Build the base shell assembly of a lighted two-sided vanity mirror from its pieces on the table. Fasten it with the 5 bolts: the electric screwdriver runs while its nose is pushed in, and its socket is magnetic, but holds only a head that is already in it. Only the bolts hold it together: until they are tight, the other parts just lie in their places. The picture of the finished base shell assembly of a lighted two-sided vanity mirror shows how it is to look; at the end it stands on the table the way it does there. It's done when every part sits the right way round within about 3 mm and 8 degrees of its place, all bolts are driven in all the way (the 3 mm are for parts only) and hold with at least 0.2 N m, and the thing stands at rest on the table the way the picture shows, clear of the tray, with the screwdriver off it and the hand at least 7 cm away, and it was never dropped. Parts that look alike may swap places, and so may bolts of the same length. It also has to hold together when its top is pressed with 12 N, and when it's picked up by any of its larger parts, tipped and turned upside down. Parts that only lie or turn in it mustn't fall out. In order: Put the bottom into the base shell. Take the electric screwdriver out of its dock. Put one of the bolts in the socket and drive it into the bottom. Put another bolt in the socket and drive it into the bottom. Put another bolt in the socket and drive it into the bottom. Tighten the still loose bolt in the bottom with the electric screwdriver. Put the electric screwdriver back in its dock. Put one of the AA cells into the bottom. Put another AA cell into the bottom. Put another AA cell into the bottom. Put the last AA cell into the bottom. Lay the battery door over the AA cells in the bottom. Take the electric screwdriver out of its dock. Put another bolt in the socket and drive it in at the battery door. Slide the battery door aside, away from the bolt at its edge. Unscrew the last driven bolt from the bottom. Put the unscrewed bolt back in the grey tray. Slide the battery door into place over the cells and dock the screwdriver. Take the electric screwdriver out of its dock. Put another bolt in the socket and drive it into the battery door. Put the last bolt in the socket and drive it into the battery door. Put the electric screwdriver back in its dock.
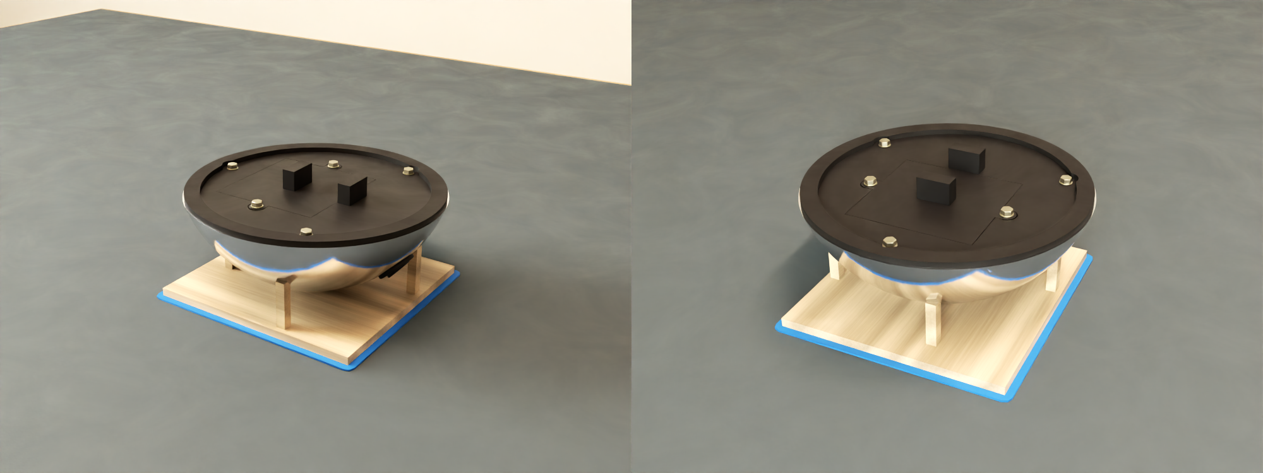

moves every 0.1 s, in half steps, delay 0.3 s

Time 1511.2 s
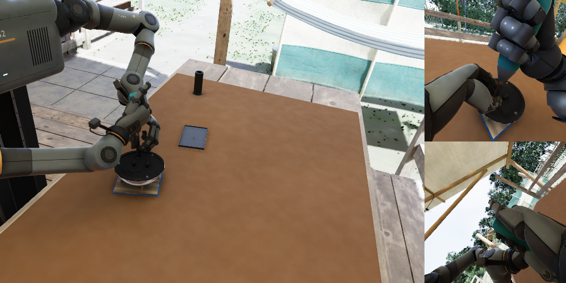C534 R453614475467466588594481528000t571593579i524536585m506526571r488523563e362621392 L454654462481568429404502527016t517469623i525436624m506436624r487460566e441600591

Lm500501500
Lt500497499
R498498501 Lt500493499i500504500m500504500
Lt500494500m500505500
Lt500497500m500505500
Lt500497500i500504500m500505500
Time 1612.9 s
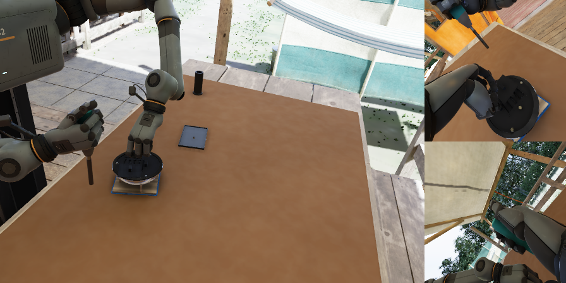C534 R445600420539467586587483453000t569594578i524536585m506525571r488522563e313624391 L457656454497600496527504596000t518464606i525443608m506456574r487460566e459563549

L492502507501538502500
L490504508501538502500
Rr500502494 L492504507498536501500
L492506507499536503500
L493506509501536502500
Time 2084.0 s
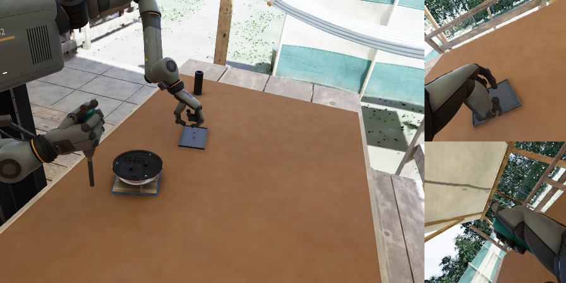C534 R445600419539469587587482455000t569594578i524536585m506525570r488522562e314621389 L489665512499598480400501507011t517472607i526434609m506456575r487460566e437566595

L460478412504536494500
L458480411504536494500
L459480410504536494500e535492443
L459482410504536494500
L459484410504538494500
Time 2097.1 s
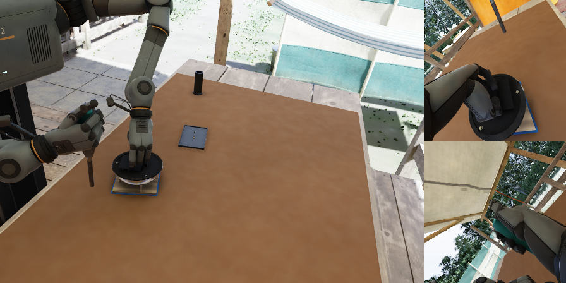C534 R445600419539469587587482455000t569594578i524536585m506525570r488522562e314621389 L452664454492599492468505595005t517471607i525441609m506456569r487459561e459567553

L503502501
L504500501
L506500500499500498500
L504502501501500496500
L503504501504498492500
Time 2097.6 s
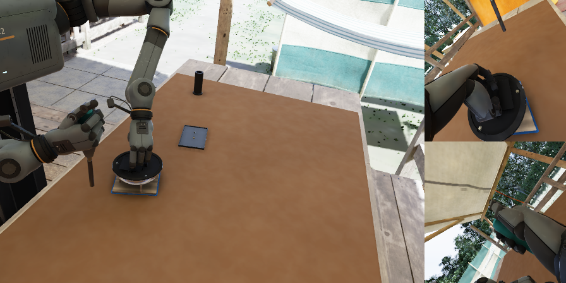C534 R445600419539469587587482455000t569594578i524536585m506525570r488522562e314621389 L452665454492599492468505595005t517470607i525441609m506456569r487459561e459568553

L500504500504498488500
L500504500503498486500
L500504500503498490500
L499502503
L499502504
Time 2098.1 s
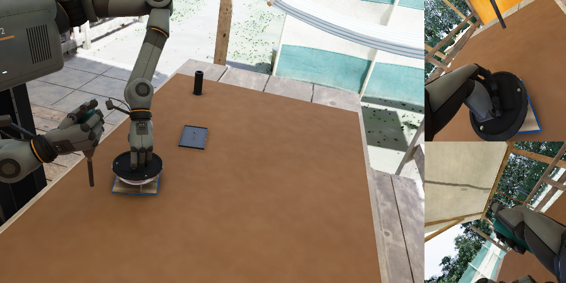C534 R445600419539469587587482455000t569594578i524536585m506525570r488522562e314621389 L453666453499600494468505595005t517470607i525441609m506456569r487459561e459569552

L499502504502500499500
L500502506e498492494
L500502506502498499500
L500502506
L500502506503500501500
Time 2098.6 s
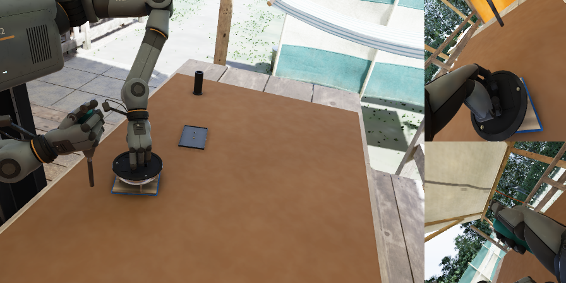C534 R445600419539469587587482455000t569594578i524536585m506525570r488522562e314621389 L453666454502600496467505594005t517470607i525441609m506456569r487459561e459569552

Li500503499
L501502502t500498500
L500502500
L499502498
Rt493502503 L501502496
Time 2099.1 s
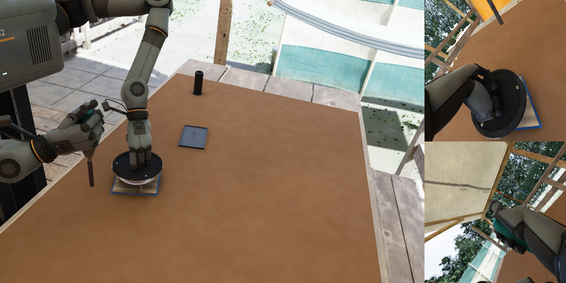C534 R445600419539469587587482455000t569594578i524536585m506525570r488522562e314622389 L453666455502600497467503594005t517470607i525440609m506456569r487459561e459567551

Rt484507505
hold
R501498502 L497500499i500502500
Rt495502501i500498493 Lt501498500
Rt499500501 L501500502
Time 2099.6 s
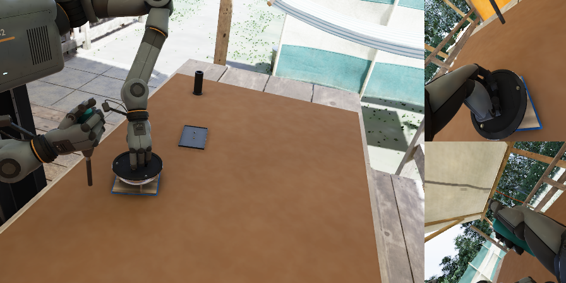C534 R445600419539469587587482455000t571593577i524536586m506526572r488522565e314622389 L454667454502600497467503594004t517470607i525442608m506456569r487459561e459568550

Rt500500501 L501500502t501497499i500502499
Li500503499
hold
hold
hold
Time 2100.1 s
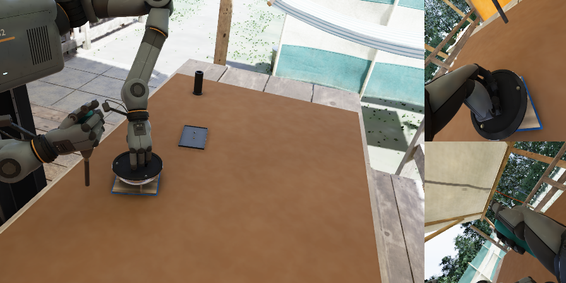C534 R445600419539469587587482455000t569594579i524536583m506526569r488522563e314622389 L454667454502600497467503594003t517469607i525443609m506456569r487459561e459568550

hold
hold
hold
hold
hold
hold
hold
hold
hold
hold
hold
hold
hold
hold
hold
hold
hold
hold
hold
hold
hold
hold
hold
hold
hold
Lt500498500
hold
hold
hold
hold
hold
hold
hold
hold
Li500503498
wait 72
Lt500499500i500502499
Lt500499500i500501500
Lt500501500i500499500
Lt500502500i500498500
Lt500503500i500497500
Lt500504500i500496500
Lt500505500i500495500
Lt500505500
Lt500508501i501492501m500500502r500500501
Li500493501m500500503r500501503
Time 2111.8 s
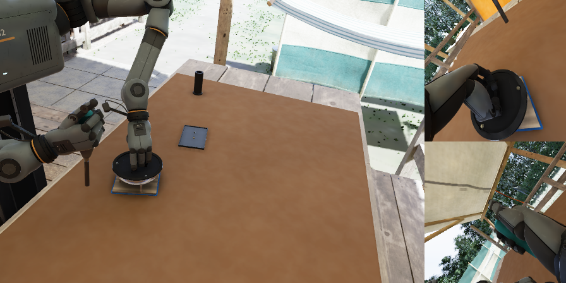C534 R445600419539468587587482455000t571593579i524536583m506526569r488522563e314622389 L454667454502600497467503594007t517471607i525440608m506456569r487459561e459568550

Lt500505500m500500504r500501504
Lt500503500i500497500m500500504r500501504
Lt500501500
Lt500497500
Lt500498500i500500499
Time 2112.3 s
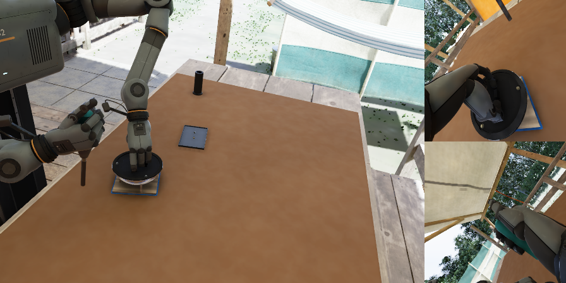C534 R445600419539468587587482455000t571593579i524536585m506525572r489521564e314622389 L454667454502600497467503594019t517480607i526432609m506456573r487460565e459568550

L500500500t501491498i499509497m500500498r500500499
Lt502484495i499517493m500500497r500500497
Lt502482494i499517492m500500497
Ri500498495 Lt500504502i501493503m500500502r500500502
Rr500502494 Li501489505r500500503
Lt500506502i501488505
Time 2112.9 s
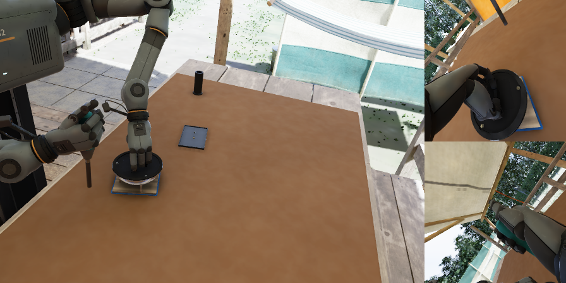C534 R445600419539468587587482455000t569594579i524535582m506526568r488522562e314622389 L454667454502600497467503594008t518472606i525439606m506456573r487460565e459568550

Rm500501494 Li500496501
hold
Lt499501500
Li500501500
hold
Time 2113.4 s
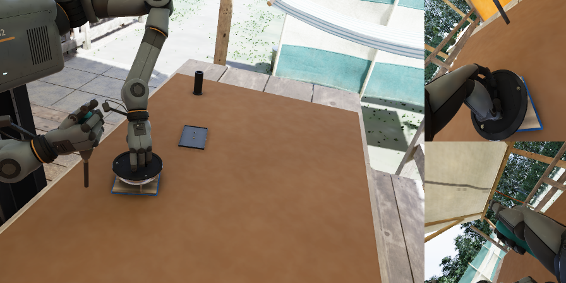C534 R445600419539468587587482454000t570594579i524535582m506525569r489521562e314622389 L454666454502600497467503594016t518476608i526431609m506456575r487460567e459568550

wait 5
Lt500500501
hold
hold
hold
Lt500499500
hold
hold
hold
Rt492503502
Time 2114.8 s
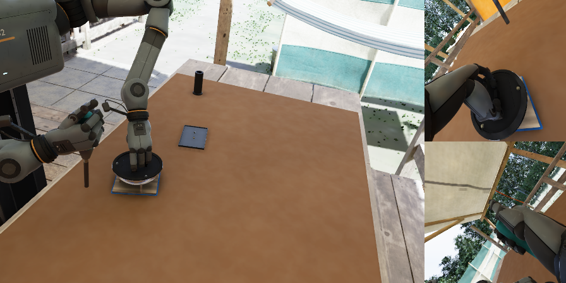C534 R445600419539468587587482455000t570594579i524535582m506525569r489521562e314622389 L454666454502600497467503594015t517476608i526432609m506456575r487460567e459568550

Rt494502501
hold
hold
hold
R500500500 Lt500498500i500503500
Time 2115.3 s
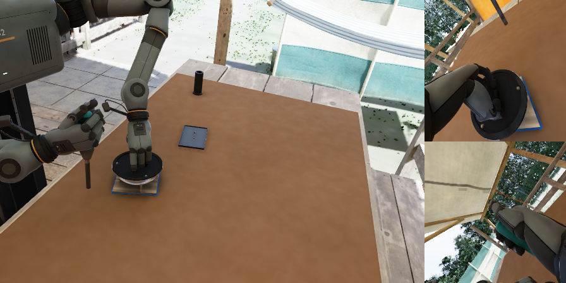C534 R445600419539468587587482455000t570594578i523534585m506525574r489520565e314622389 L454666454502600497467503594015t517475608i526432609m506456575r487460567e459568550

R500512500i500499493m500501490 Lt500498499i500503499
R500528500 Lt501496499i500504498m500500499r500500499
R500542500i500499494 Lt500498499i500502499
R498552501r499504492 L500498500t500501500i500498500m500501500
R498552501m500501491 L500488500t499504501i500495501m500500501r500500501
R501548502 L502476499t500504501r500500501
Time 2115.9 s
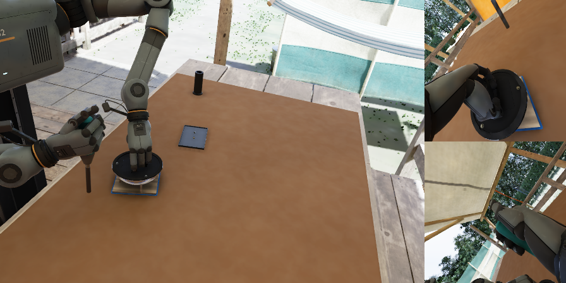C534 R445605419539469587587482455000t569594578i523534585m506525574r489520565e314623390 L454667454502600497467503594010t518473607i526436608m506456574r487460566e459568550

R501540502 L509472501
R500530500 L518474502t500501500
R498520501 L524476502
R499512503 L523478500
L513486502
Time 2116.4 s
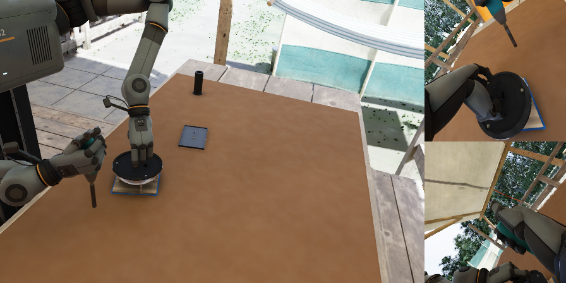C534 R445617419539468587587482455000t568594579i523534581m506526569r488522562e316626391 L455662454502600497467503594016t517477608i526431609m506456575r487460567e459564551

L504494501
hold
hold
hold
hold
R500500500
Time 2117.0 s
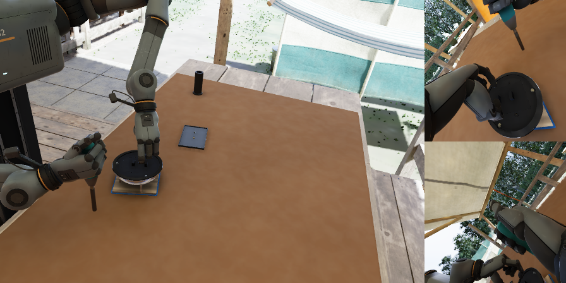C534 R445619419539469587587482455000t568594579i523534581m506526569r488522562e316626391 L459659454502600497467503594016t517477608i526431609m506456575r487460567e458560551

R500504500
R501508502
R499510503
R499510503
R498510501
R500510500
R501510502
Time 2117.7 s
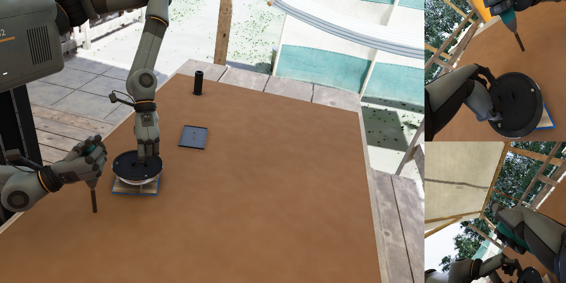C534 R445621419539469587587482455000t568594579i523534581m506526569r488522562e316627392 L459659454502600497467503594016t517477608i526431609m506456575r487460567e457560551

R499508503
R498508501
R500510500
R500510500
R500510500
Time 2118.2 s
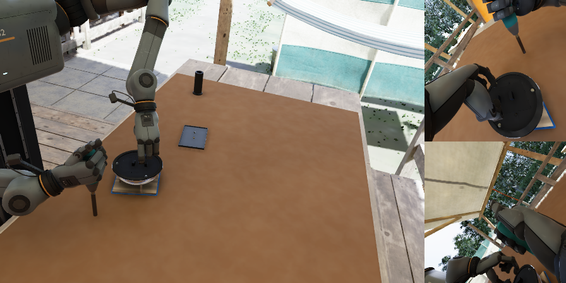C534 R445624419539469587587482455000t568594579i523534581m506526569r488522562e317627392 L459659454502600497467503594016t517477608i526431609m506456575r487460567e458560551

R499510503
R499508503
R500510500
R500508500
hold
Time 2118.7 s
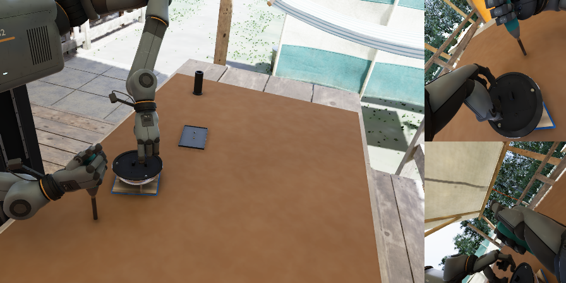C534 R445628419539469587587482455000t568594579i523534581m506526569r488522562e317628393 L459659454502600497467503594016t517477608i526431609m506456575r487460567e458560551

R500498500
R500498500
hold
hold
hold
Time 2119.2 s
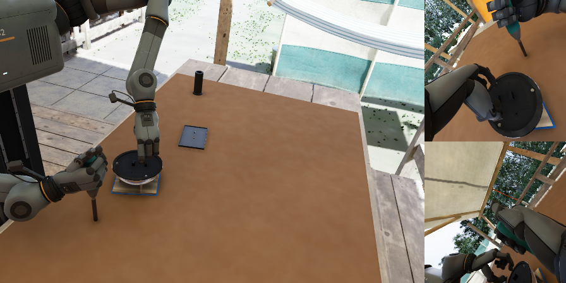C534 R445629419539469587587482455000t568594579i523534581m506526569r488522562e318628393 L459659454502600497467503594016t517477608i526431609m506456575r487460567e458560551

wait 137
R500494500
R501486502
R499482503
R498480501
R498480501
R498480501
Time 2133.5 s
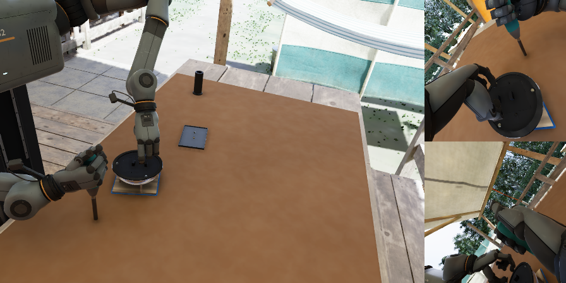C534 R445627419539469587587482455000t568594579i523534581m506526569r488522562e318628393 L459659454502600497467503594016t517477608i526431609m506456575r487460567e458560551

R500488500
R500494500
hold
hold
hold
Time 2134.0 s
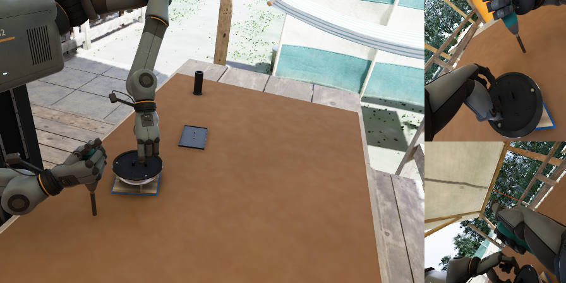C534 R445624419539469587587482455000t568594579i523534581m506526569r488522562e317627392 L459659454502600497467503594016t517477608i526431609m506456575r487460567e457560551

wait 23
R499488503
R499472503
R498458501
R500448500
R500438500
R498432501
R498434501
